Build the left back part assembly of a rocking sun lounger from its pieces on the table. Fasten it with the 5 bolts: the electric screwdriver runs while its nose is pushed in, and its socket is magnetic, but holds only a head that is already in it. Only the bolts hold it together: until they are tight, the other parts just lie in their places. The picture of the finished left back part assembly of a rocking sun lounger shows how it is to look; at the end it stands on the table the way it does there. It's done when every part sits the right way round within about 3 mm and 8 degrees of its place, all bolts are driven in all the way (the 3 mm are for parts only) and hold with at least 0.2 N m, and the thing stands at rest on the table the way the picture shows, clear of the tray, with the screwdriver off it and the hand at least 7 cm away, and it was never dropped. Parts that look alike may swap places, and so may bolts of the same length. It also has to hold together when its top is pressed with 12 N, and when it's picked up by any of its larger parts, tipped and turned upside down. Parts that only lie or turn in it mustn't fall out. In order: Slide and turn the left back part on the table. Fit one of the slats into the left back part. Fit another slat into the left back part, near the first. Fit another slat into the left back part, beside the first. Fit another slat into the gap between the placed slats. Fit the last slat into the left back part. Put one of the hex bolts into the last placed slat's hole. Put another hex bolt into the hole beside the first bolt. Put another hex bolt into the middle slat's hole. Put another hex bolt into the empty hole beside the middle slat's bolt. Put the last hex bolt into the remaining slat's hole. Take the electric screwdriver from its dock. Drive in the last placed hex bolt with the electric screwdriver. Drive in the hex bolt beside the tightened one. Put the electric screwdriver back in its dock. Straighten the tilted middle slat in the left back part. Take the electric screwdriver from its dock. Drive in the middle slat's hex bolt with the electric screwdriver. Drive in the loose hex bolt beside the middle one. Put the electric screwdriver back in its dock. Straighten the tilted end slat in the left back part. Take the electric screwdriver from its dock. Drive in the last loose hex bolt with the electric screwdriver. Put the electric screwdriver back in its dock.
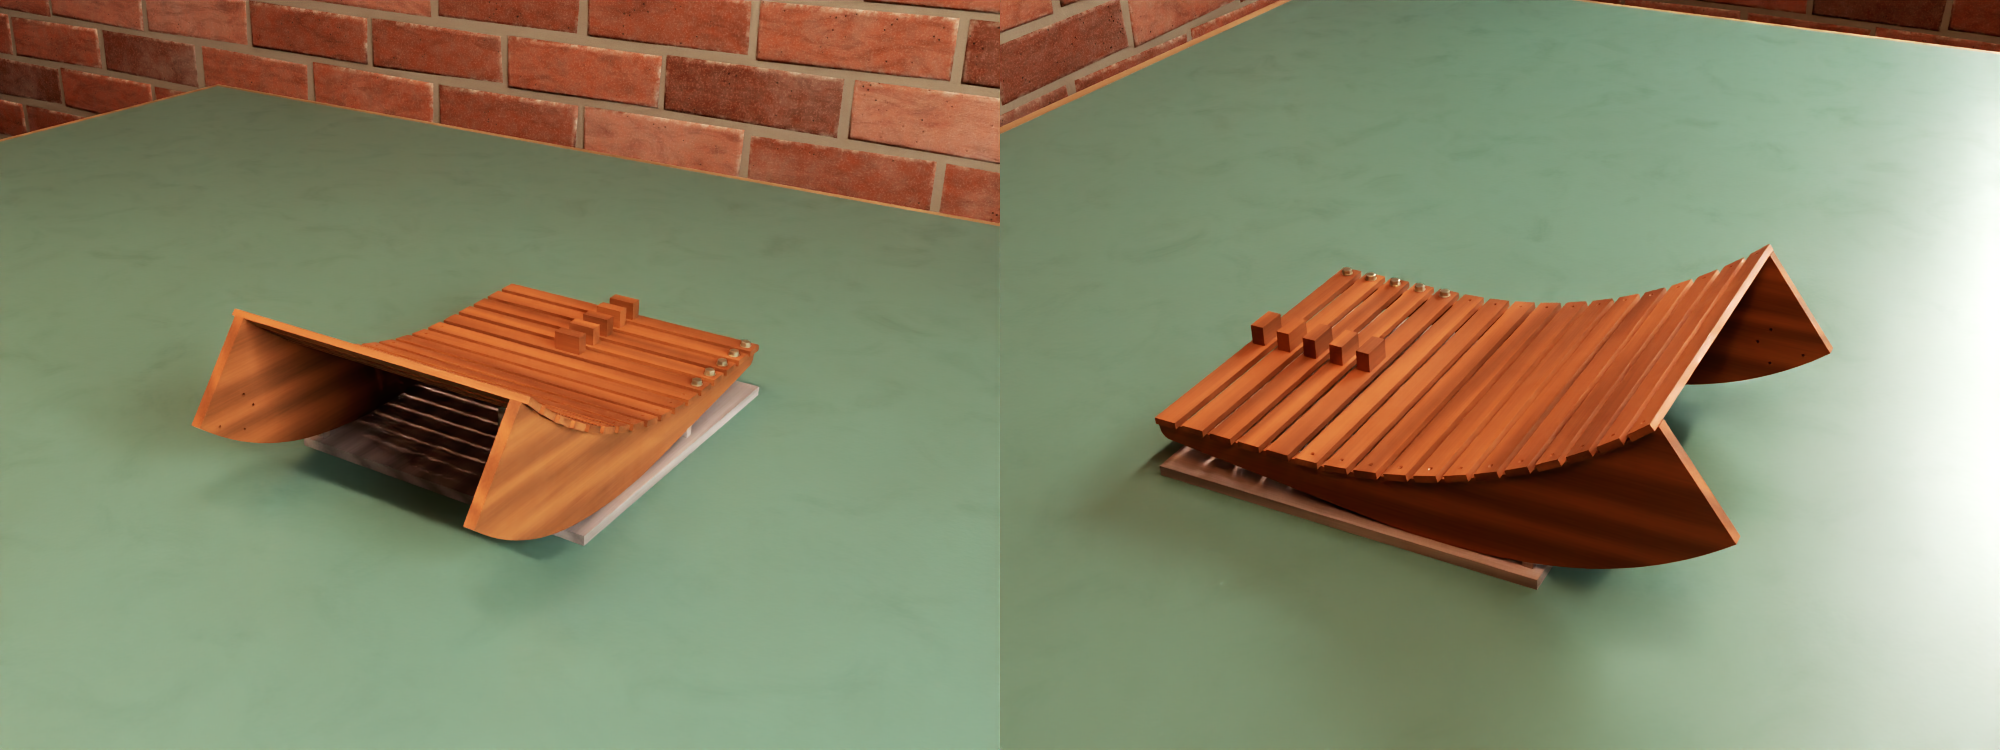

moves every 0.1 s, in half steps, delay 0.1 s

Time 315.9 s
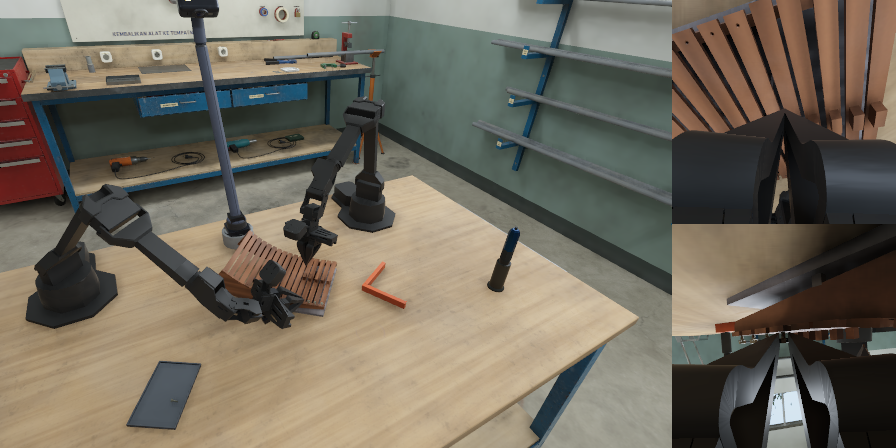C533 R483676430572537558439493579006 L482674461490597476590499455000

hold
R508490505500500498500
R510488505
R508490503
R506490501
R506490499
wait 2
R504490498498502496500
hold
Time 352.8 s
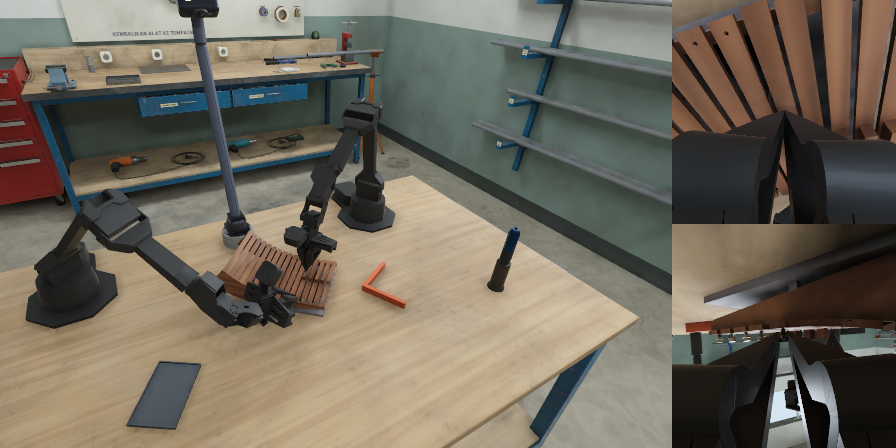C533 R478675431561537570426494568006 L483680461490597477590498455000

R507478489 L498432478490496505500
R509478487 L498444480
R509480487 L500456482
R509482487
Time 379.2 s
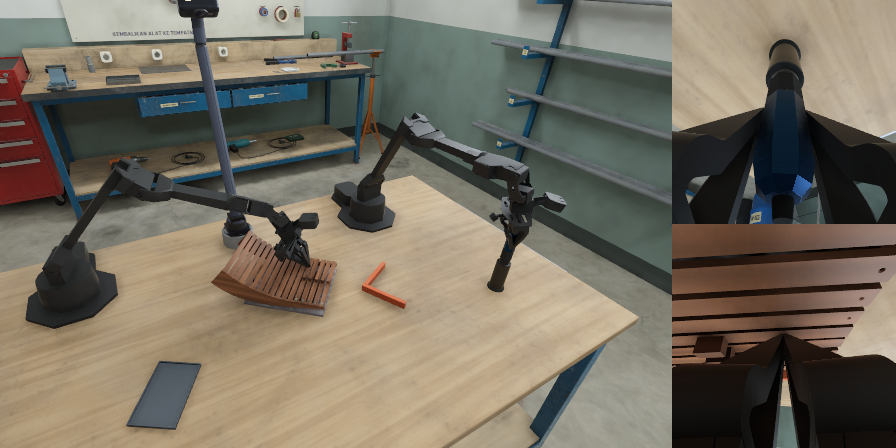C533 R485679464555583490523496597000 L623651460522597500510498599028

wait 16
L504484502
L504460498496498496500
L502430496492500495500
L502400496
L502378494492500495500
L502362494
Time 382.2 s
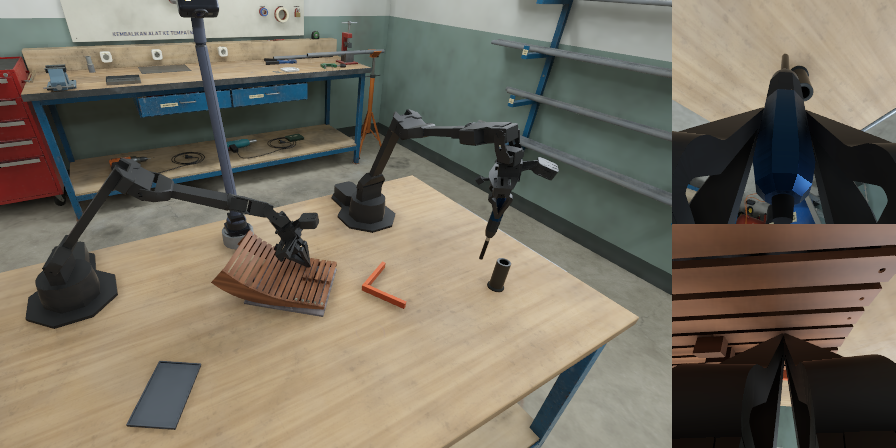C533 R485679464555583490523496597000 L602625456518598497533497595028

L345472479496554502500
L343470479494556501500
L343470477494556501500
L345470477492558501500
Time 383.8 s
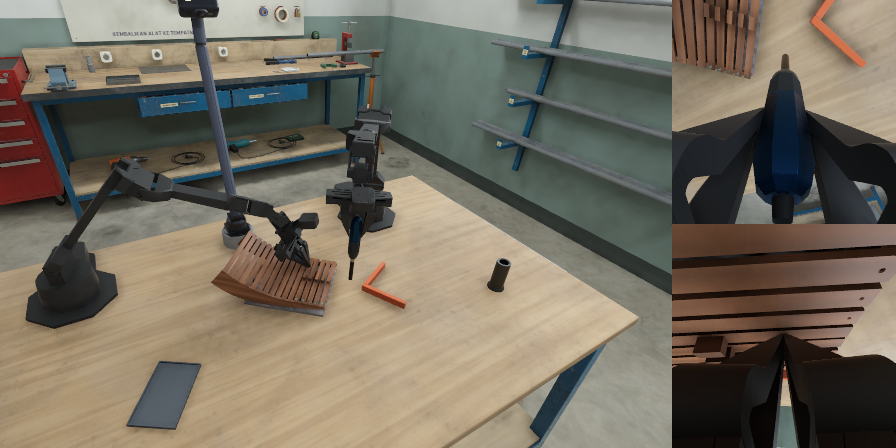C533 R485679464555583490523496597000 L511632437501599485600499503028

L350486469486550503500
L352482469486548503500
L358480474486544503500
L391484483486534503500
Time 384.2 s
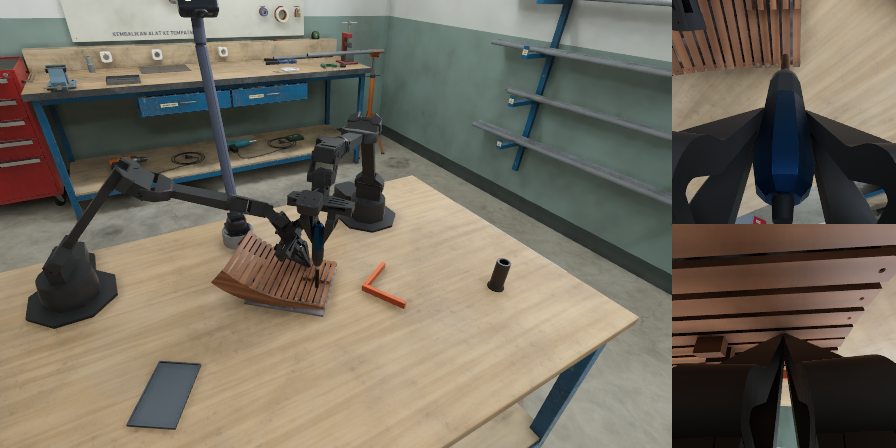C533 R485679464555583490523496597000 L486635431496598482596499474028

L432486494486522505500
L470484499
hold
hold
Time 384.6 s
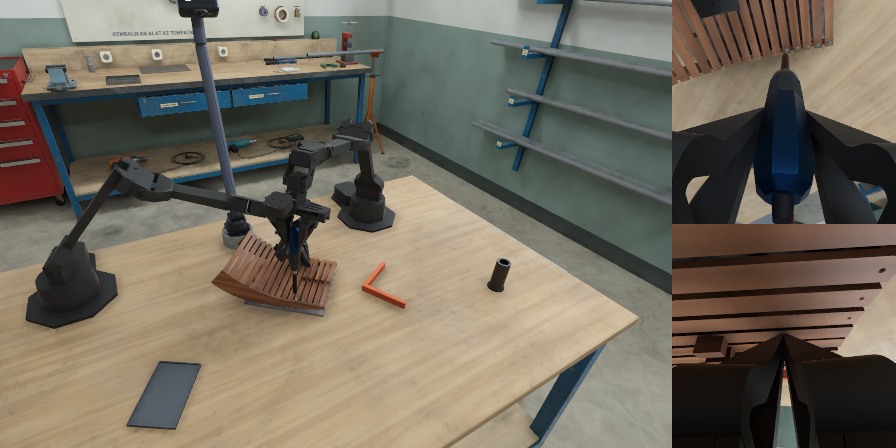C533 R485679464555583490523496597000 L477638430494598480594498465028

L500464502
hold
hold
hold
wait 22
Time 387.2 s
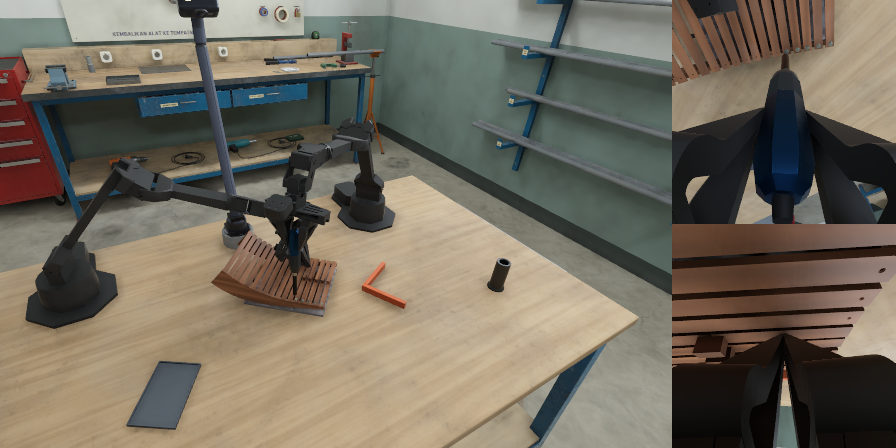C533 R485679464555583490523496597000 L477638430494598480594498465028

hold
hold
hold
hold
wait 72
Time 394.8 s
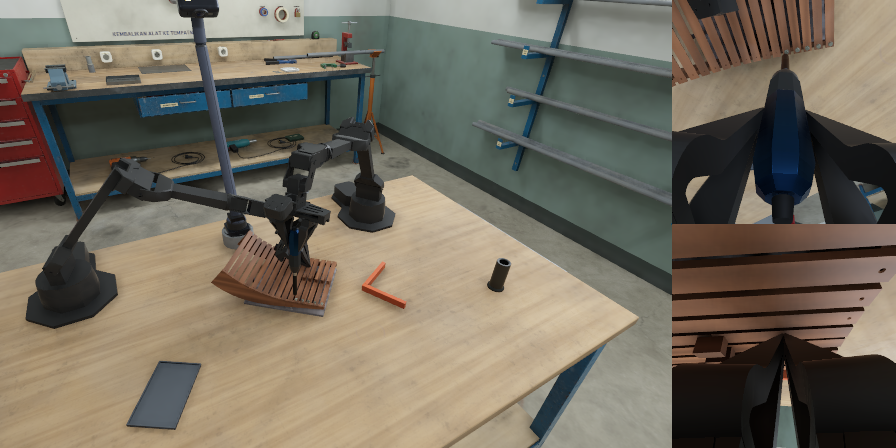C533 R484679464555583490523496597000 L477638430494598480594498465028

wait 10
L498460502
L498462504
L498466504
L498470504492500503500
L498472506
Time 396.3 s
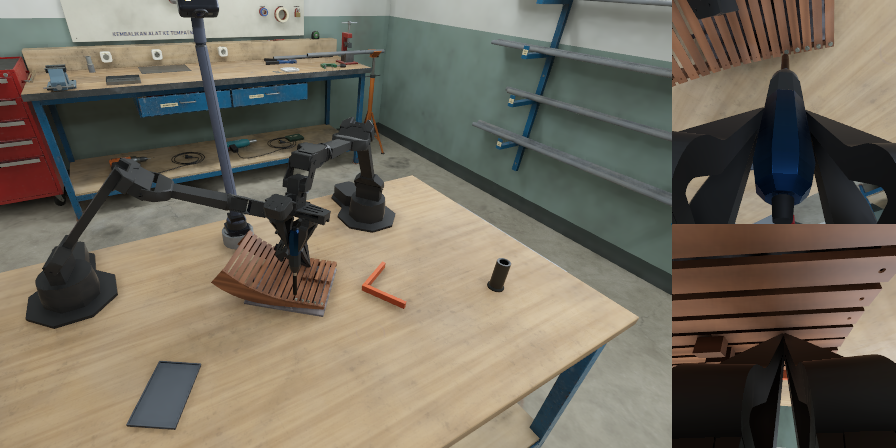C533 R484679464555583490523496597000 L477638430494598480594498465028

L498472506
L496468506492500503500
hold
L496456506
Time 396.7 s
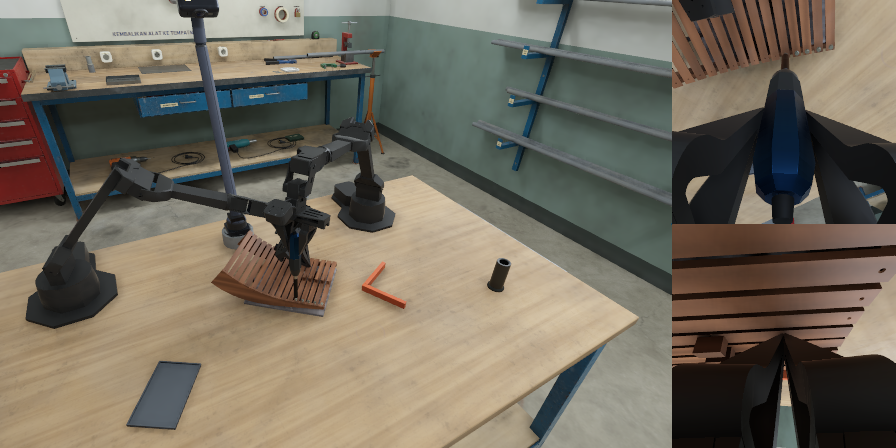C533 R484679464555583490523496597000 L477641430495598481594498465028

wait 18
L498466502492500503500
L498478496496500502500
L496484496
L496488496
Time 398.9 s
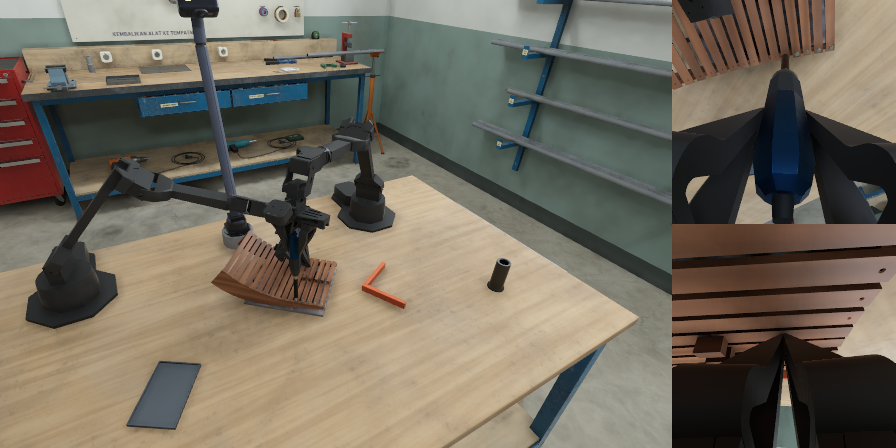C533 R484679464555583490523496597000 L477642430496598481594497465028

L497486494496500504500
L497484494
L498486496496500502500
L498486496496500502500
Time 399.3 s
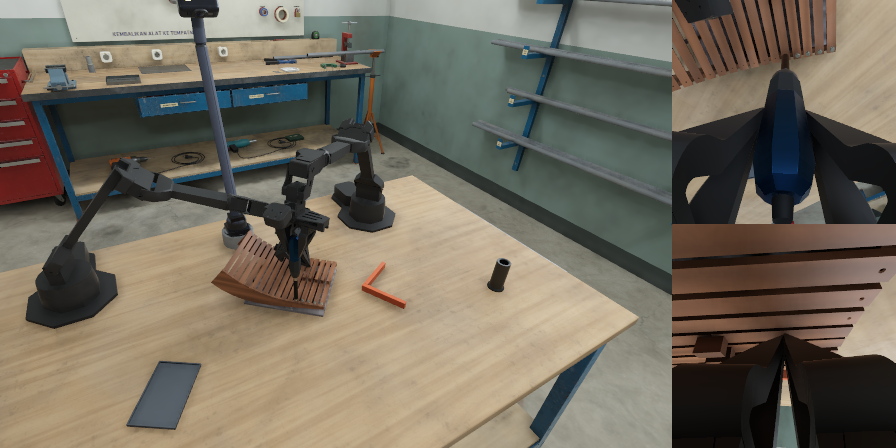C533 R484679464555583490523496597000 L477642430496598482594498465028

L498488496
hold
hold
hold
L498488496
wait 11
L498490496498500502500
hold
L498496498
L498500500500500500500
L500508500502500500500
L500514502504500498500
L500516502
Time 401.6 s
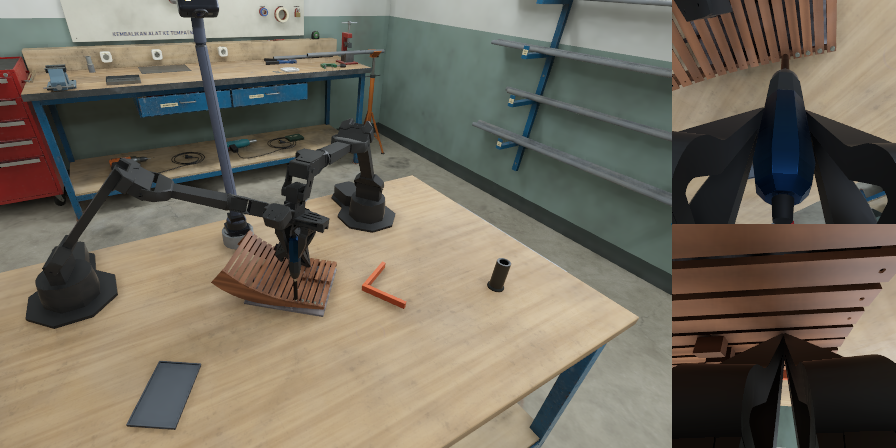C533 R484679464555583490523496597000 L477643430496598482594498465028

hold
L500512502
hold
hold
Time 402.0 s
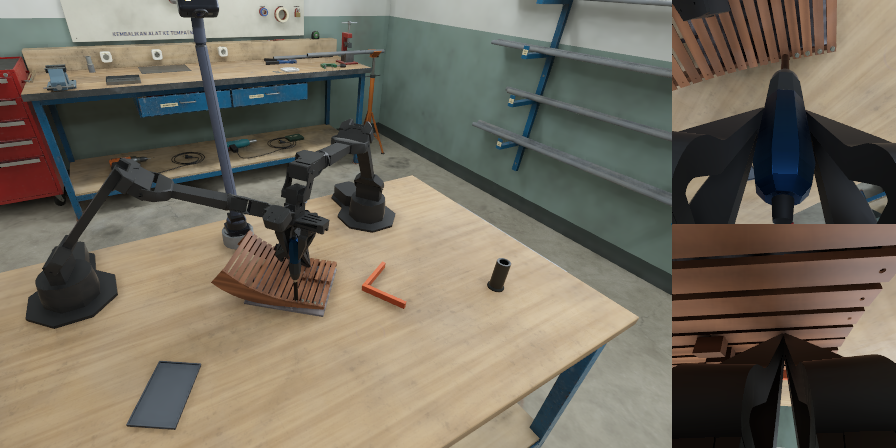C533 R484679464555583490523496597000 L477644430496598482594497465028

hold
hold
hold
hold
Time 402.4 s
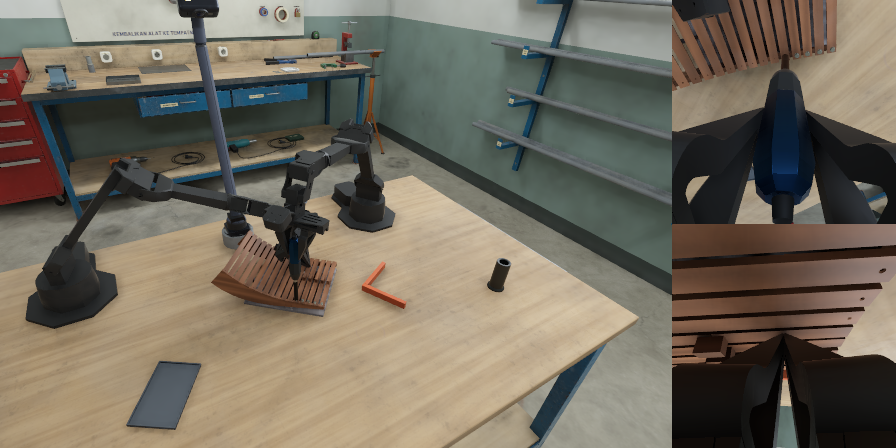C533 R484679464555583490523496597000 L477644430496598482594497465028

hold
hold
L501504506
L503496510500500500500
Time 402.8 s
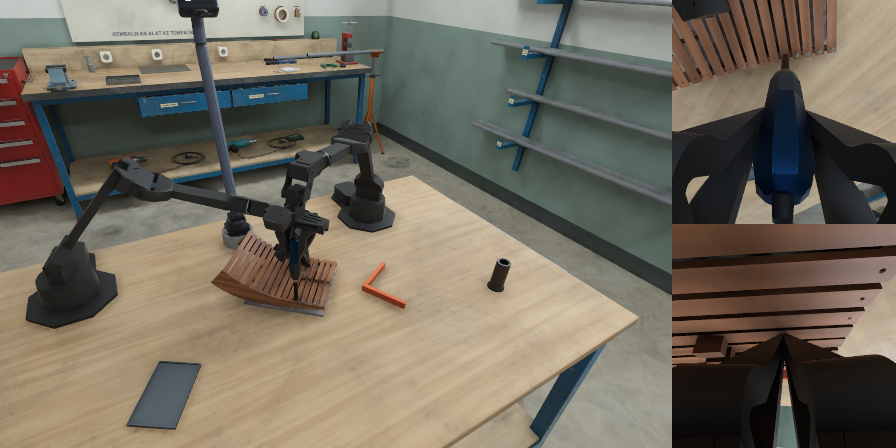C533 R484679464555583490523496597000 L477644430496598482594497465028

L505492512498500502500
L505492514
L503498512500500500500
L501504512
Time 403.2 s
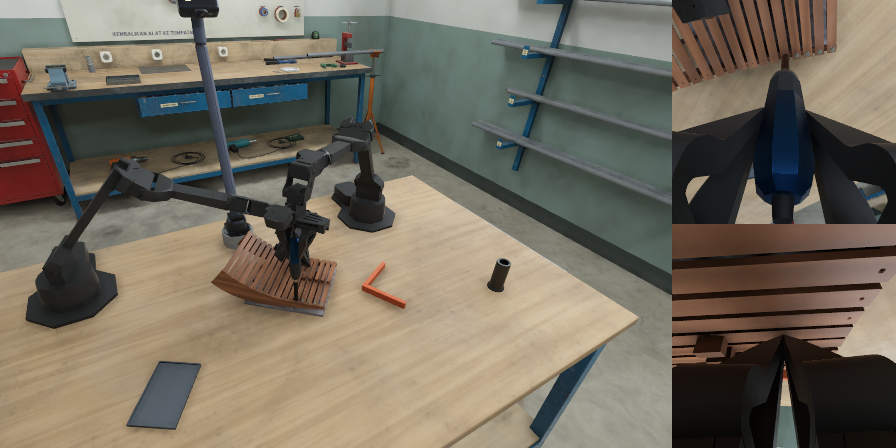C533 R484679464555583490523496597000 L478644430495598481594497465028

L501510510504500498500
L499516510
L499520510506500497500
L499526508508500497500
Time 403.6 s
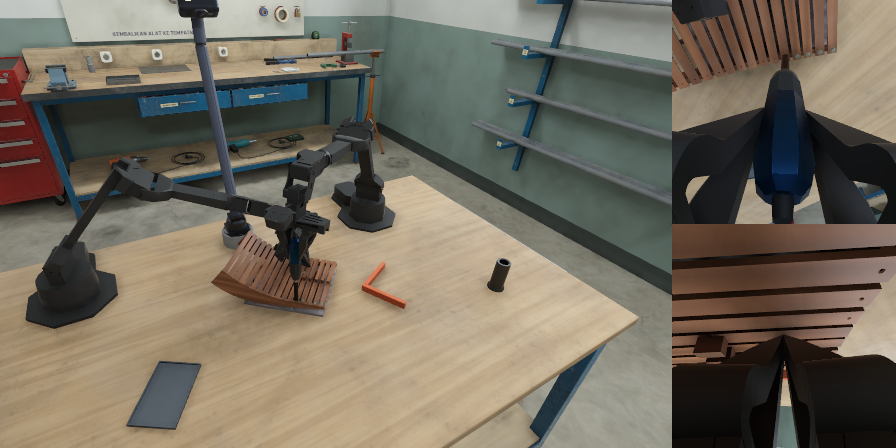C533 R484679464555583490523496597000 L478645430495598480594497465028

L499528508
L499530508
hold
L499532510
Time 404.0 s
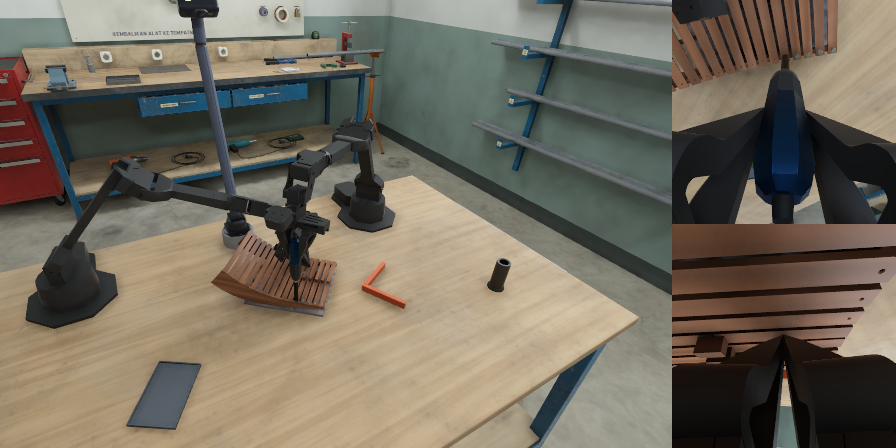C533 R484679464555583490523496597000 L478645430495598481594497465028

hold
L499532510
L499534510510500495500
hold
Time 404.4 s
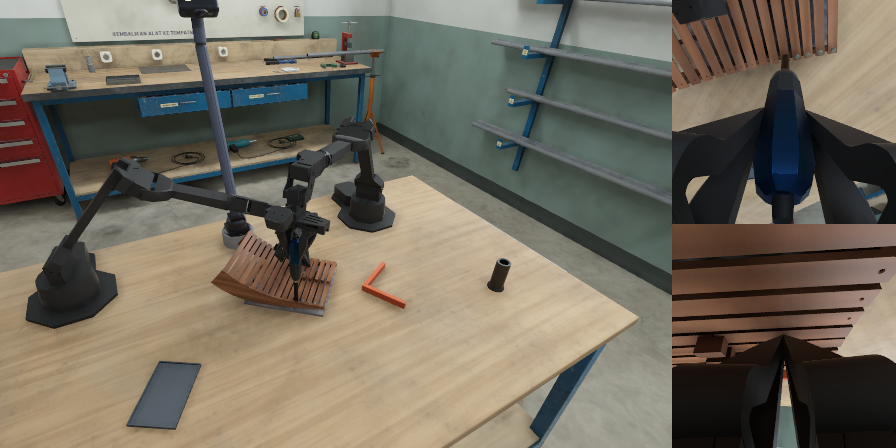C533 R484679464555583490523496597000 L478645430495598480594497465028

L499536510
hold
L501538510
hold
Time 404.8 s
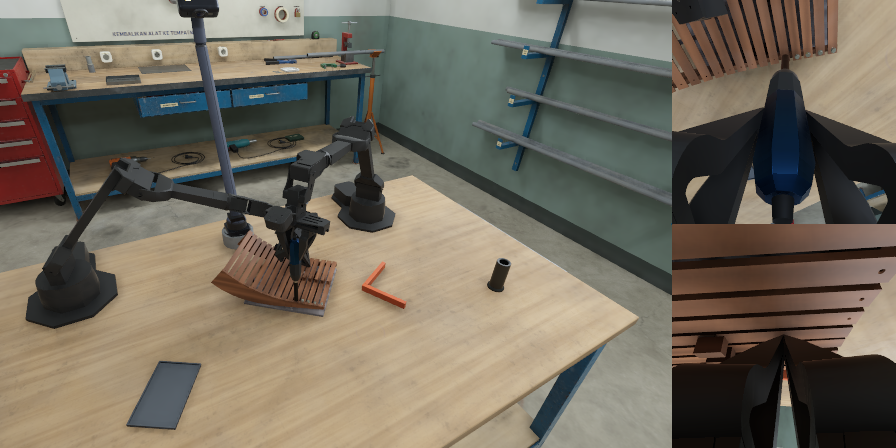C533 R484679464555583490523496597000 L478645430495598481594497465028

L501538512
hold
hold
hold
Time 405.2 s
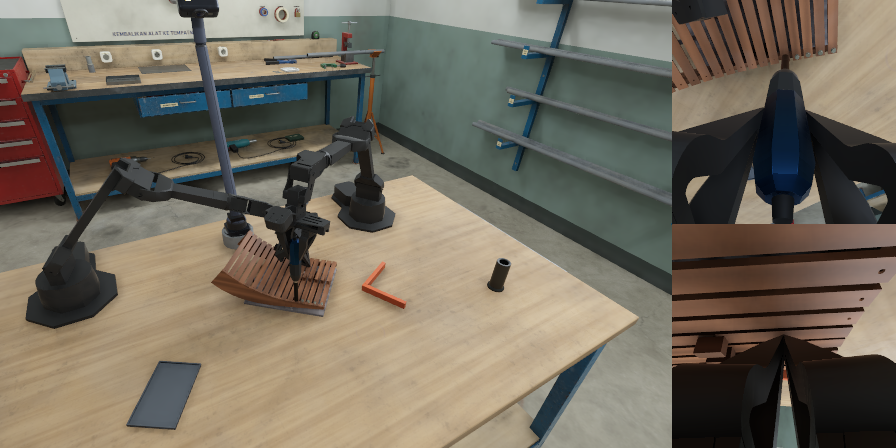C533 R484679464555583490523496597000 L478645430495598481594497465028

hold
hold
hold
hold
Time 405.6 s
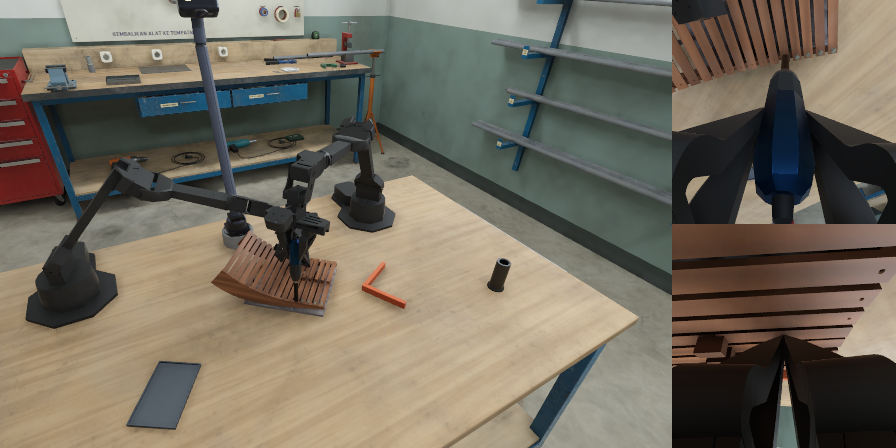C533 R484679464555583490523496597000 L478645430495598481594497465028

hold
hold
hold
hold
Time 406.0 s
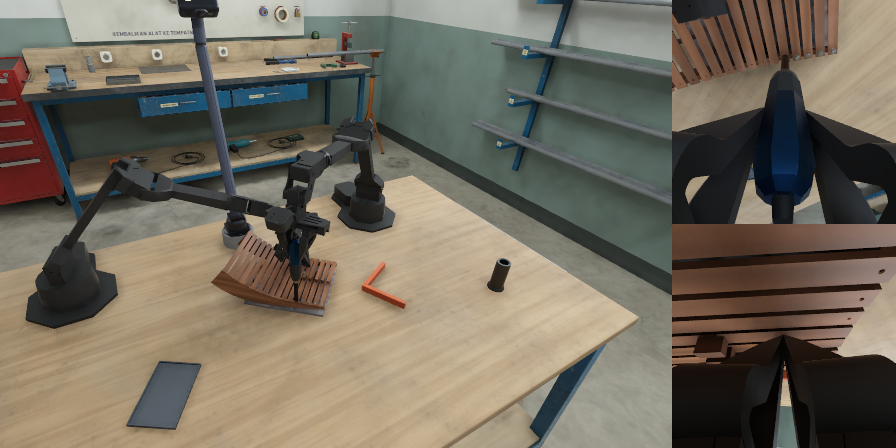C533 R484679464555583490523496597000 L478645430496598481594498466028

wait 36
R496502498500502502500
R492514501500502504500
R486524503499502508500 L501518508506502497500
R482532502499502510500 L504486502498500502500
R480534502 L504464498492498503500
R480536502 L504448494490498505500
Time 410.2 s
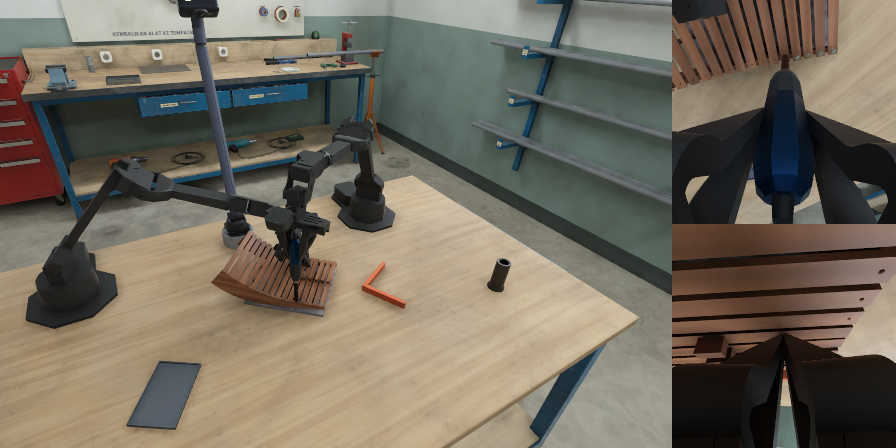C533 R484679464555583490523496597000 L478645430495598480594498466028

L505448492
L505454490494498503500
hold
L509456489496500502500
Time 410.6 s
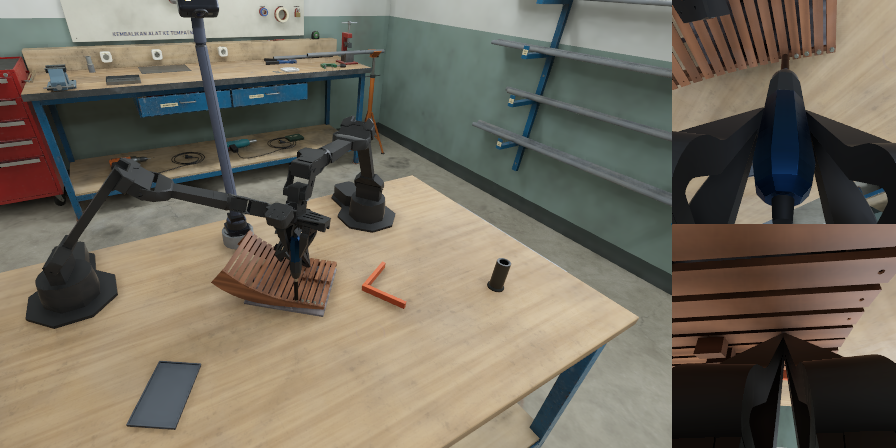C533 R484679464555583490523496597000 L478642430495598480594498466028

R488516505499500506500 L513460487
R497480508502500498500 L519458486494502503500
R505454510502498494500 L521462484492502503500
R509434511503498490500
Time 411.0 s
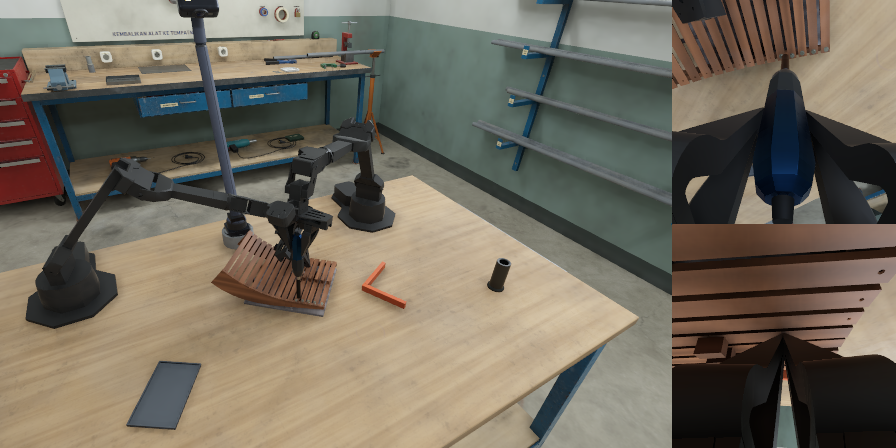C533 R484679464555583490523496597000 L480641429496598481594497465028

R518434506
R530444497501498490500
R539452491501500492500
R537468487
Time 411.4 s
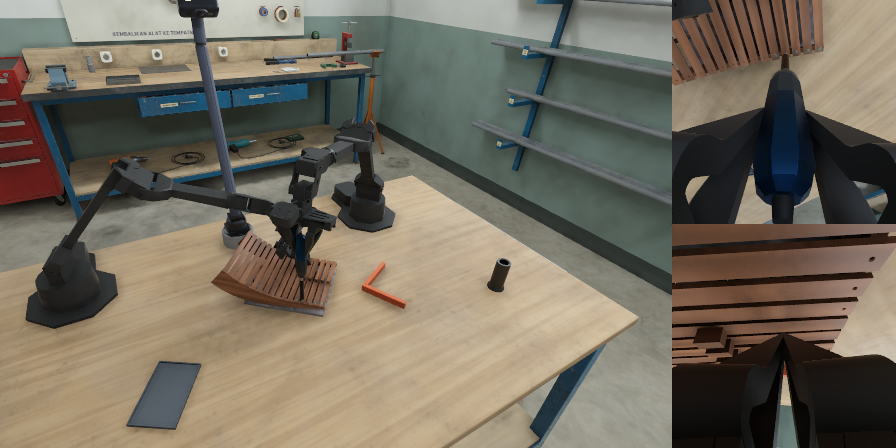C533 R486676465556583491522496598000 L481641429496598481594497465028

R529488484
R519492486
R513492489
R511490493
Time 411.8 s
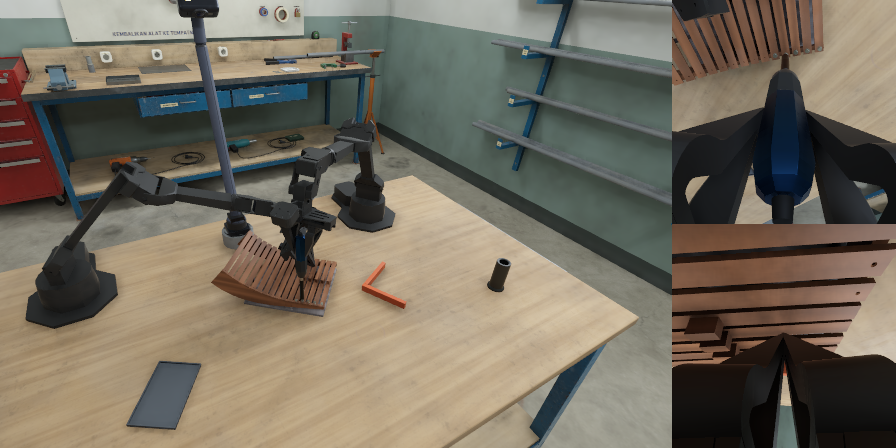C533 R488678463555583490523496597000 L481641429496598481594497465028

R509492493500502496500
R505496492
R502498494500502498500
R500496496500502500500
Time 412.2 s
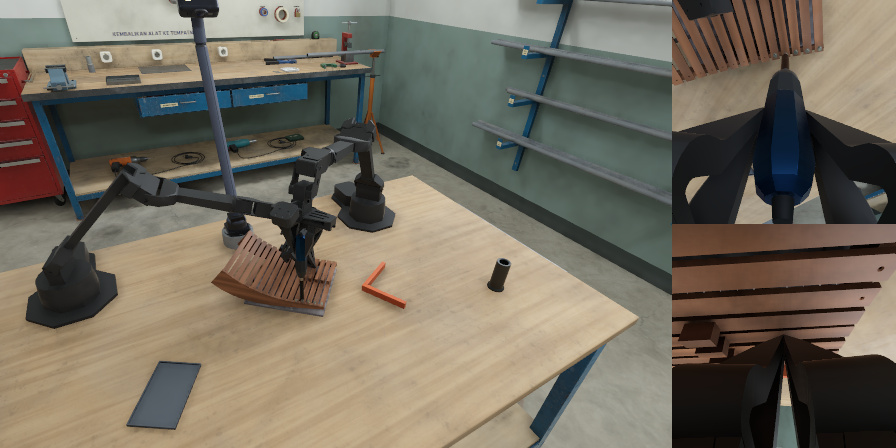C533 R488679463555583490523496597000 L481641429496598481594497465028

R498502498
R496506500500500502500
R494508499
hold
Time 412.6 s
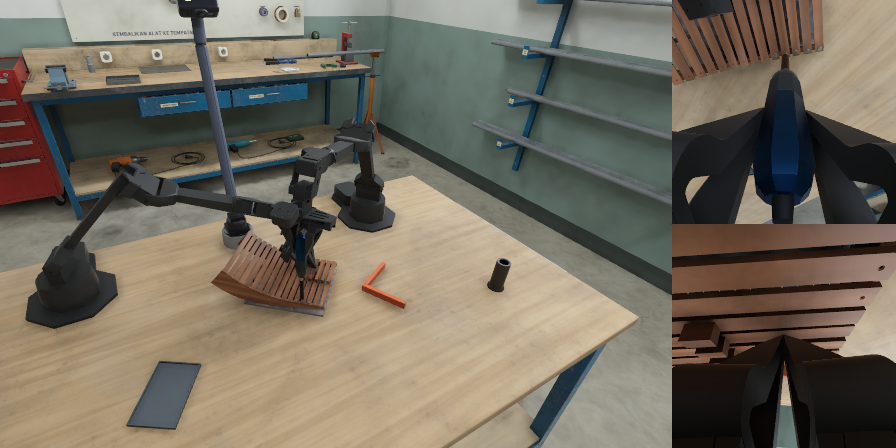C533 R488679463555583490523496597000 L481641429496598481594497465028

R494504499
R496500500
R496496500
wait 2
R498496500
R498496500500500500500
hold
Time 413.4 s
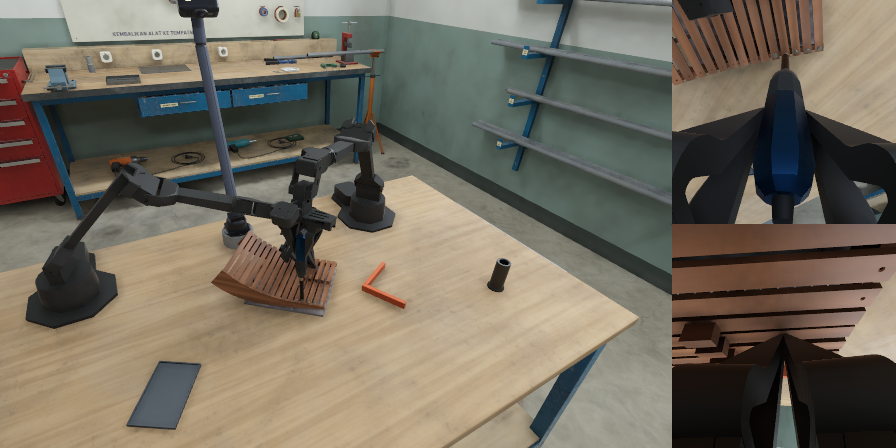C533 R488679463555583490523496597000 L481641429496598481594497465028

hold
hold
hold
hold
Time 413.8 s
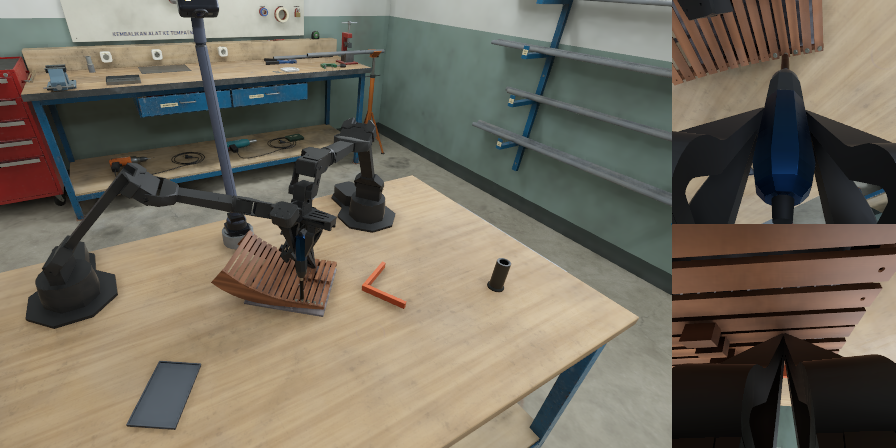C533 R488679463555583490523496597000 L481641429496598481594497465028

hold
hold
hold
hold
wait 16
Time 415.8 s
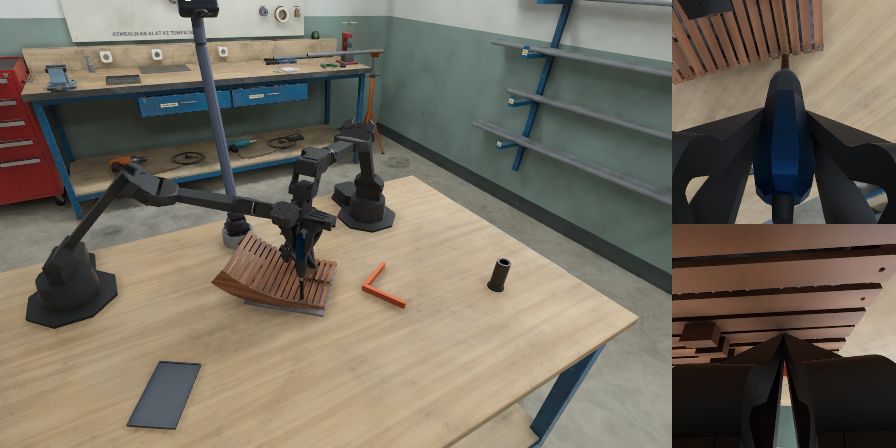C533 R488679463555583490523496597000 L481641429496598481594497465028

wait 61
R502492496
R505486492502502498500
R507480493
R509474491502502496500
R511468491501502494500
R515464491
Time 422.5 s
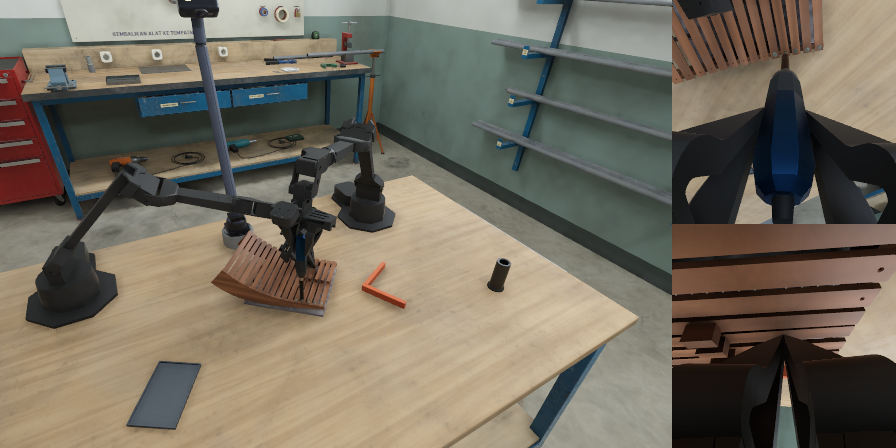C533 R488679463555583491523496597000 L481641429496598481594497465028

R515462491501500492500
hold
hold
hold
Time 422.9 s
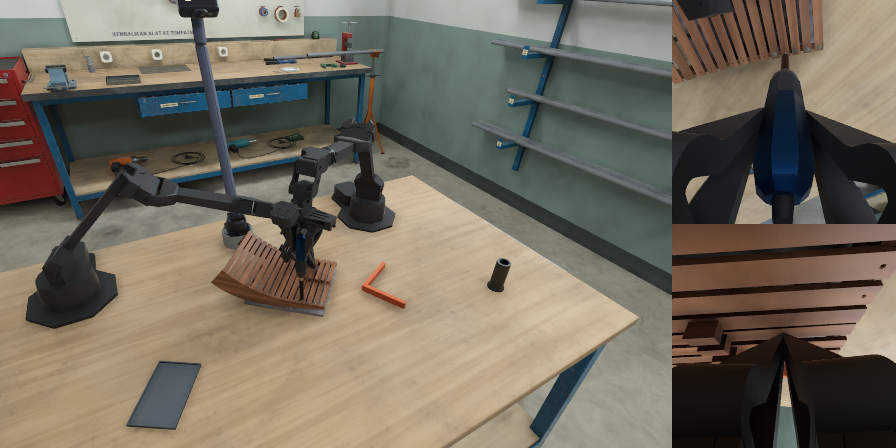C533 R488679463555583490523496597000 L481641429496598481594497465028

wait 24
R512468495
R514480495501500494500
R515488493500500496500
hold
R513486493
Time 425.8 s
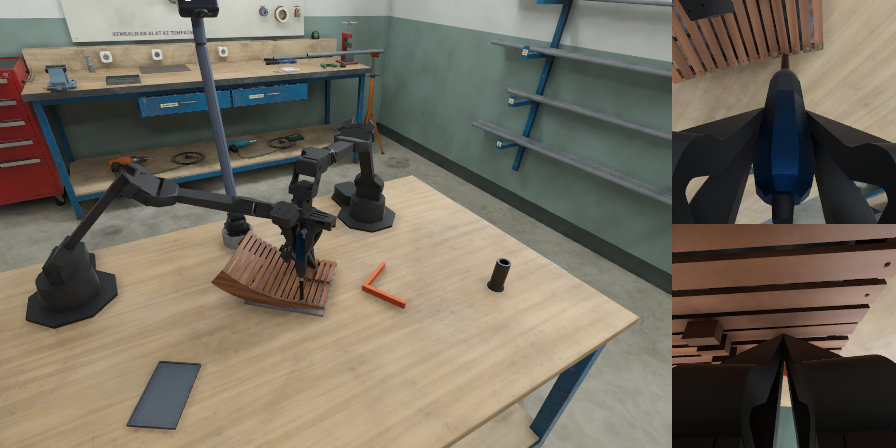C533 R489679463555583491523496597000 L481641429496598481594497465028

hold
hold
hold
hold
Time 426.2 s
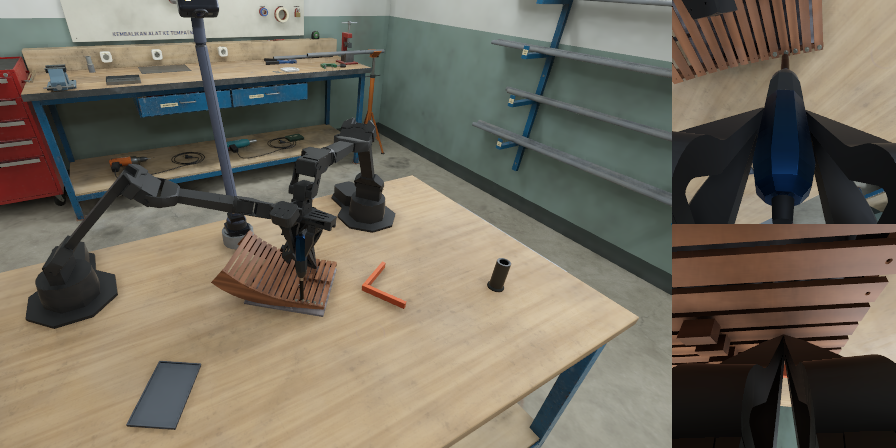C533 R489679463555583491523496597000 L481641429496598481594497465028

hold
hold
hold
hold
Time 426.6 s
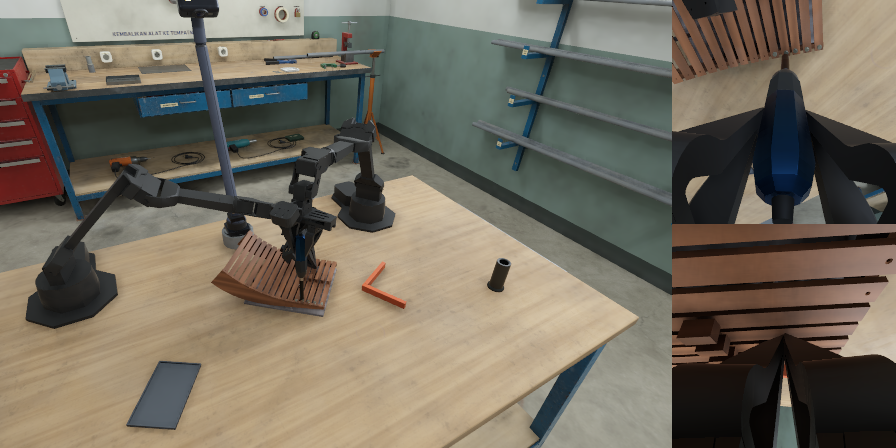C533 R489679463555583491523496597000 L481641429496598481594497465028

hold
hold
hold
hold
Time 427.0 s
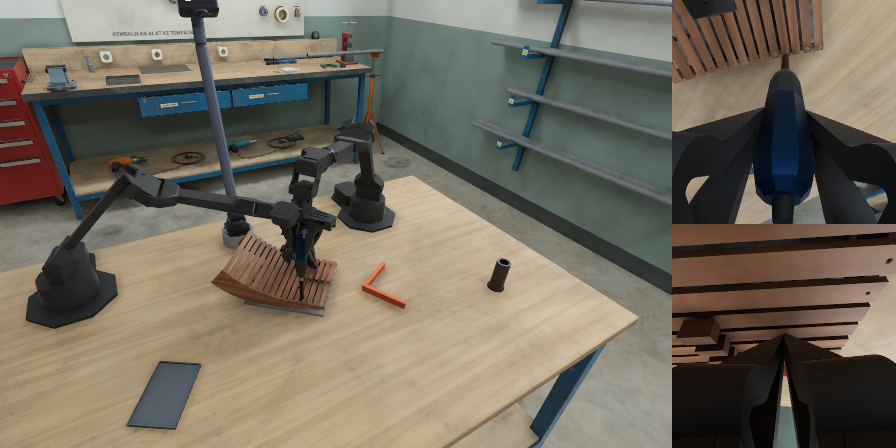C533 R489679463555583491523496597000 L481641429496598481594497465028

hold
hold
hold
hold
hold
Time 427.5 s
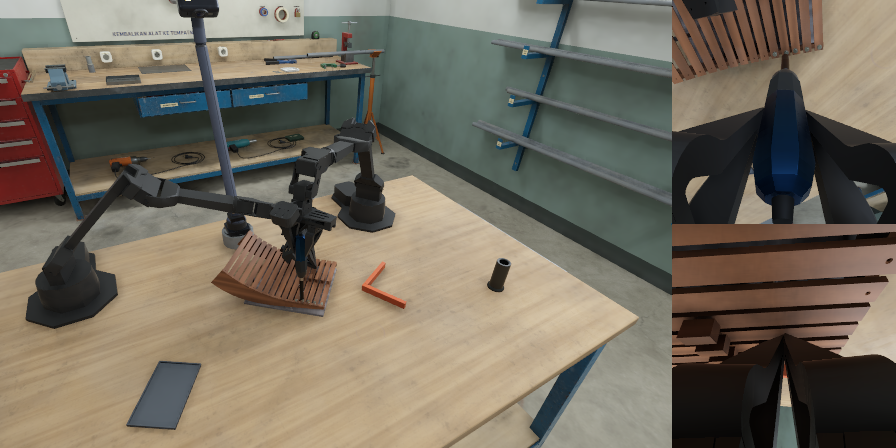C533 R489679463555583491523496597000 L481641429496598481594497465028

hold
hold
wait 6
R511486493
R513486491
